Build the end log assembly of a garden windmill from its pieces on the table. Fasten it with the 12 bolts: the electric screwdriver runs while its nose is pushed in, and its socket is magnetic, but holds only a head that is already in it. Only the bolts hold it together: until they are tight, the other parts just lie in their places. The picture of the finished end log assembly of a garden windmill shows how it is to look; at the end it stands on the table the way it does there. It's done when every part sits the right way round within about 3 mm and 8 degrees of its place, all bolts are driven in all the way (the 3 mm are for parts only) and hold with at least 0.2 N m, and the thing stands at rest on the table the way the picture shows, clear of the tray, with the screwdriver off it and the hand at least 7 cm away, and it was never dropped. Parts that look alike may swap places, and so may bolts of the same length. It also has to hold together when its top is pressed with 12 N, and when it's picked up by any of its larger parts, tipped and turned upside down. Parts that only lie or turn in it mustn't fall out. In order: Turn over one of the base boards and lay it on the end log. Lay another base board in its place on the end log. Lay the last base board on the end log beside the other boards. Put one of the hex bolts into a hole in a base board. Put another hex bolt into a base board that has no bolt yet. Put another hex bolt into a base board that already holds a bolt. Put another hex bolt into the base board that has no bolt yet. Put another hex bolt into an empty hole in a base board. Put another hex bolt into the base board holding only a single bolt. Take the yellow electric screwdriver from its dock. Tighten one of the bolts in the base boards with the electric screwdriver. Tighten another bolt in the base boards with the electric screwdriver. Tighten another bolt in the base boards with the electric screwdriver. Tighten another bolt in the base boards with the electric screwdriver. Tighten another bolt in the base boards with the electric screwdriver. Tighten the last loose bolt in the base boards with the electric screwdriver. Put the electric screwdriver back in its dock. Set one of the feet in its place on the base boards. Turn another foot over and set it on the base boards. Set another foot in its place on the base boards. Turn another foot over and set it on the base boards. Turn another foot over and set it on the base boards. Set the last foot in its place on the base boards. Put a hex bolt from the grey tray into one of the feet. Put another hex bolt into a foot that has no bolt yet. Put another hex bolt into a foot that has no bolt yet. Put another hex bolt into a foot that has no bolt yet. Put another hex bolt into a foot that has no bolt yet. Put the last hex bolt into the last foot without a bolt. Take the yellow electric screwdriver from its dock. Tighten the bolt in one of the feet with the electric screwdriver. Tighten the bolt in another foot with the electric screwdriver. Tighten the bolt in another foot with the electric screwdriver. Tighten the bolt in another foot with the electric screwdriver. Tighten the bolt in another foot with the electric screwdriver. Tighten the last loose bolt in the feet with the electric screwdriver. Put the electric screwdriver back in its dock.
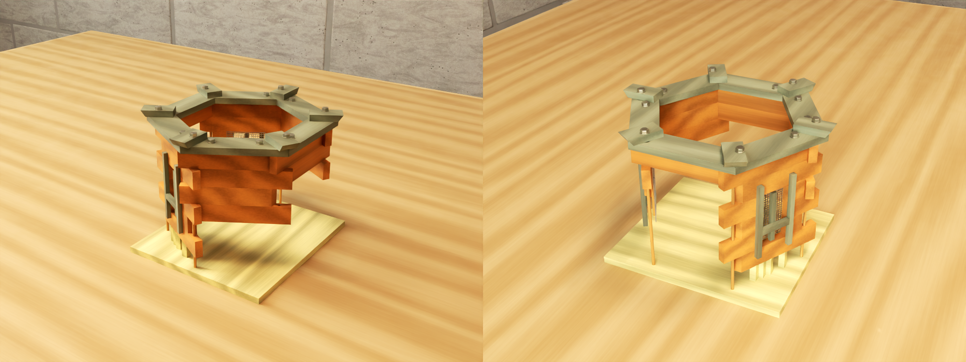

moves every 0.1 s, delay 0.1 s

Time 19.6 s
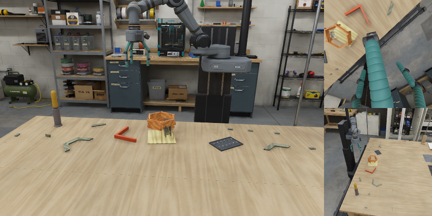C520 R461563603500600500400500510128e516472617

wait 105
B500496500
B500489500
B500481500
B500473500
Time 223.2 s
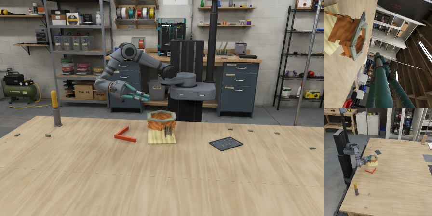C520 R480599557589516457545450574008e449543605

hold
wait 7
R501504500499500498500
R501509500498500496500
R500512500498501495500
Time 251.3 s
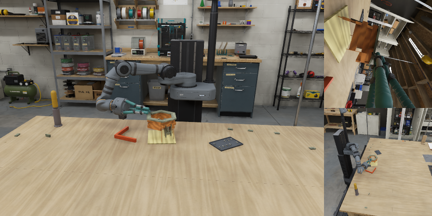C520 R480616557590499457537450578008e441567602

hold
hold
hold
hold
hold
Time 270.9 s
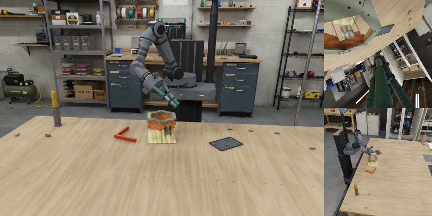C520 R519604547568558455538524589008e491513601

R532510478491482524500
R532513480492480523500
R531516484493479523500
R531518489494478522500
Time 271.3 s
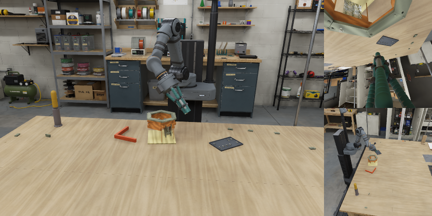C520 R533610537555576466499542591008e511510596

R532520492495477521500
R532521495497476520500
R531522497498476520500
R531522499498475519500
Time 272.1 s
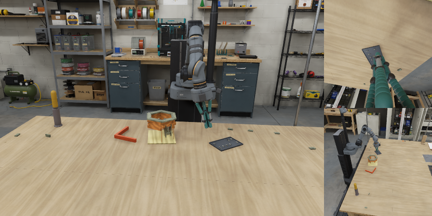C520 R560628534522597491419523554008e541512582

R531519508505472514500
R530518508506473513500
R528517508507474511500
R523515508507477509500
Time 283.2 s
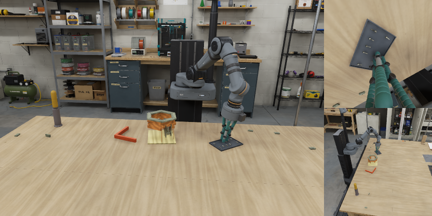C520 R582648539489598514402491484012e574531564

hold
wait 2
R500500500500500500496
hold
hold
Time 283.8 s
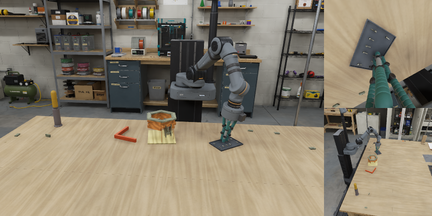C520 R582648539489598514402491484009e575531564

hold
hold
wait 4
R500500500500499500495
R500499500500499500495
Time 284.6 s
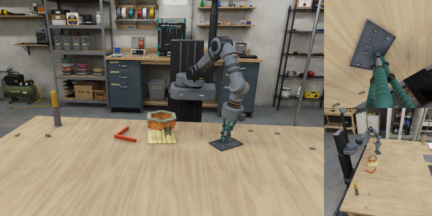C520 R582648539489598514402491484009e574531564

R499497500500500500495
R499496500
R499494500500501499500
R492490498497508497500
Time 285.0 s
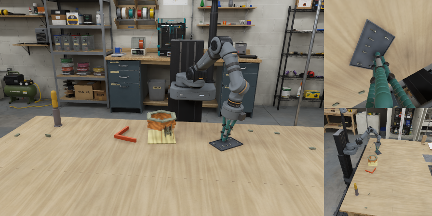C520 R582647539489598514402491483008e574531565

R483485495494516495500
R475482494492522492500
R471481493492526490500
R471481493493528488500
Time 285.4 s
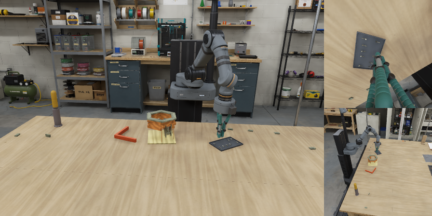C520 R574640537500600505400500510008e565523569

R472481493494528487500
R472480493495527487500
R471479494496527486500
R471478496498527484500
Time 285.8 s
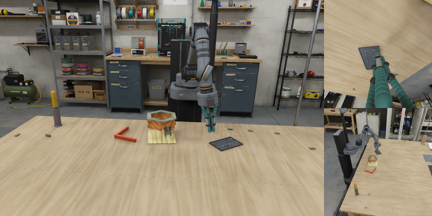C520 R561631534519598492415520549008e547515577

R471477496499527483500
R472476498500526483500
R471476500501525482500
R471476503502525481500
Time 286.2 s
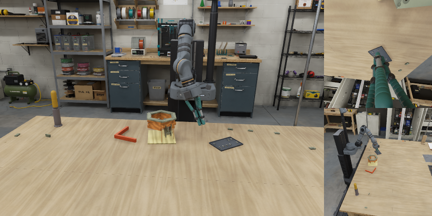C520 R548621533536591478448539576008e531511587

R470476505503524480500
R470476508504523479500
R470477509505522478500
R469483514507521478500
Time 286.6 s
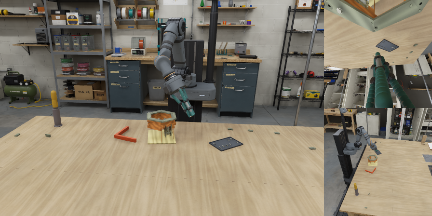C520 R535610536552578465492545589008e518509595

R469489519508520477500
R469492522509518476500
R468491523509517475500
R468491523510516475500
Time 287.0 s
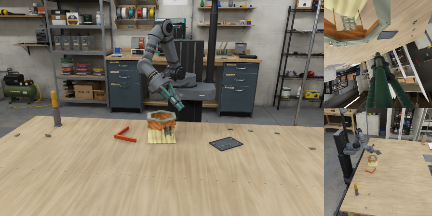C520 R521605544565562456533530590008e501510600

R468492524511515474500
R469493525511513474500
R470493525511512474500
R471494525512510474500
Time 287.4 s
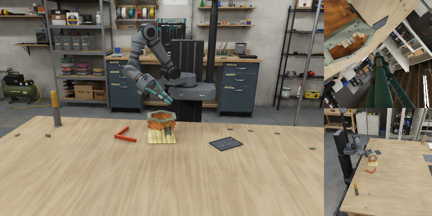C520 R507601555574542448558498581008e479517605

R472495525512509474500
R475496523510507478500
R479497519508505482500
R485497514507503486500
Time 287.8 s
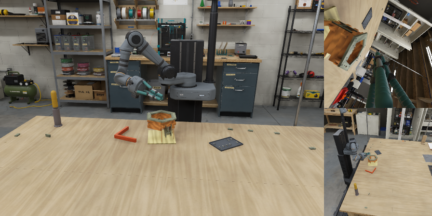C520 R496599566579523443561464570008e459526614

R490498509505502490500
R495499504502501495500
R498500501
R500500500
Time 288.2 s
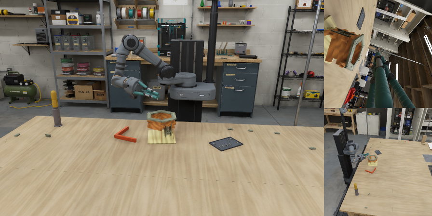C520 R492598569580516442558452566008e452531618

hold
hold
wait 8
R500504500500499498500
R501509501498499496500
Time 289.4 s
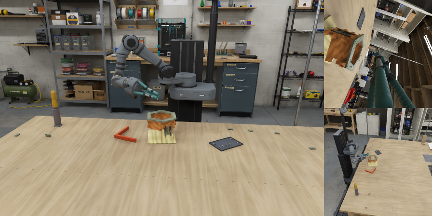C520 R492598569580516442558453566008e452531618

R501512500497500496500
R500512500497501496500
R500512500497500496500
R500512501497500496500
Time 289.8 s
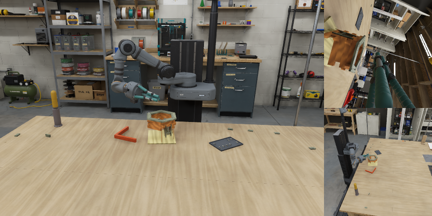C520 R492603569581508442554452569008e447540616

R500512500497500496500
R500512500497501496500
R501512500498501497500
R501512500
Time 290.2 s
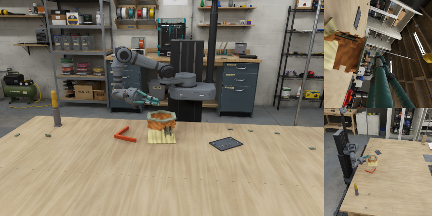C520 R492608569581500442551452571008e441550615

R500510500
R500509500
R500507499
R500504499
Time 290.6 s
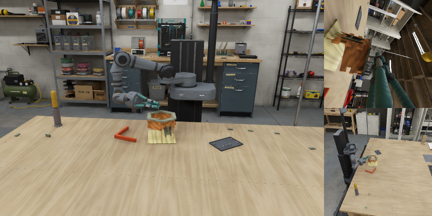C520 R493613570581499441551452571008e439555615

R500502500
hold
hold
hold
hold
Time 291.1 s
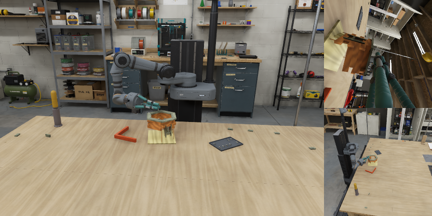C520 R493614569581499441551452571008e439556615

R500501500
R500502500500499499500
R499502500
R499502499
hold
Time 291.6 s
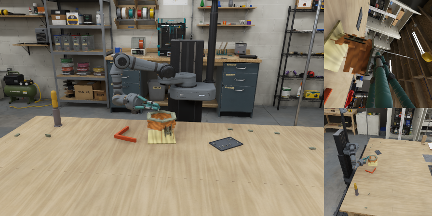C520 R492615569581498442550451572008e439558614

R500501500
R500502500
hold
R500501500
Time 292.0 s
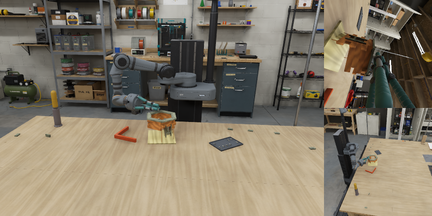C520 R492615569581498442550451572008e439558614

hold
R501502500
hold
R500503500500500501500
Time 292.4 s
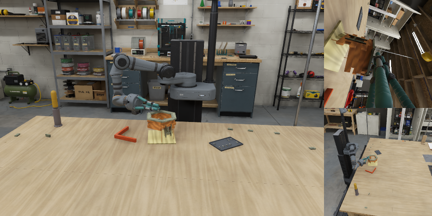C520 R492615569581497442550451572008e439559614

hold
R500504500
hold
R500500500500500501500
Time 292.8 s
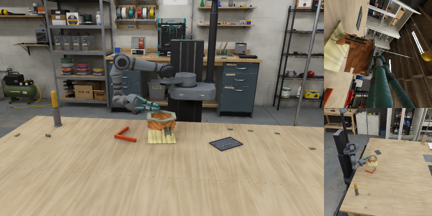C520 R492615569581497441550451572008e438559614

hold
hold
hold
hold
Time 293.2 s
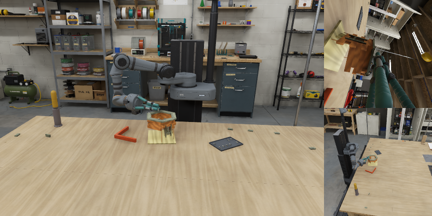C520 R492615569581498441550452572008e439558614

hold
hold
hold
hold
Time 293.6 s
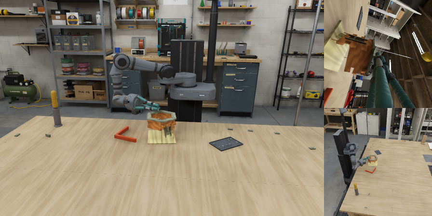C520 R492615569581498441550452572008e438558614

hold
R500500500501500500500
hold
R501499500501500501500
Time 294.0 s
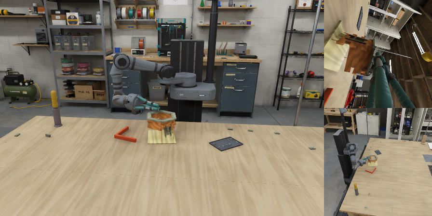C520 R492615569581498441550451571008e439558614

hold
hold
hold
R500501500
hold
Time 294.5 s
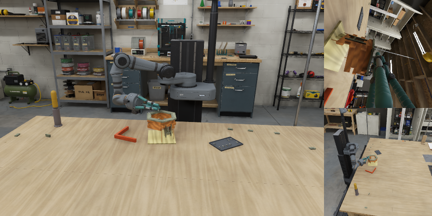C520 R493615569581499441551451571008e439557614

R500501500
hold
R500501500
R500502500
hold
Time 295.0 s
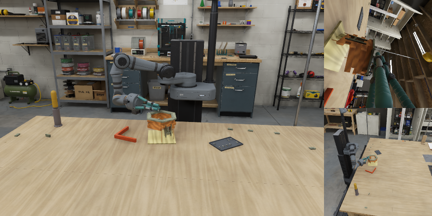C520 R493615569581499441551451571008e439558614

R500503500
hold
R500504499
hold
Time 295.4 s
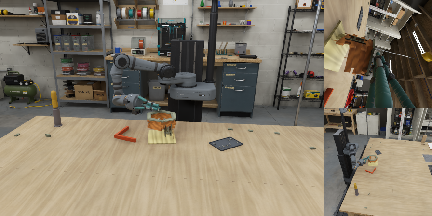C520 R493615569581498441551451571008e439558614

R500500499500500500500
hold
hold
hold
